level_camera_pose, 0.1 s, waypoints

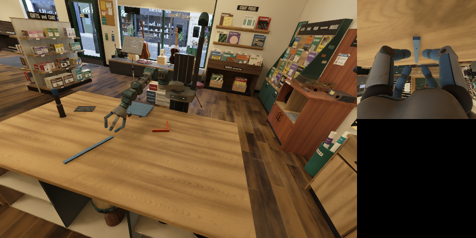R -396 616 839, -38 73 -58, 32 -48 -82, 46, tips 0 -32 158, 33 0 158, 0 33 157, -33 0 157. Base. Camera 695, 5 51 86, 99 -10 0
R401654460462573442532452418046t500500500i500500500m500500500r500500500 B500500500

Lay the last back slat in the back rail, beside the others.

R397659454462572442532451419046r501500500
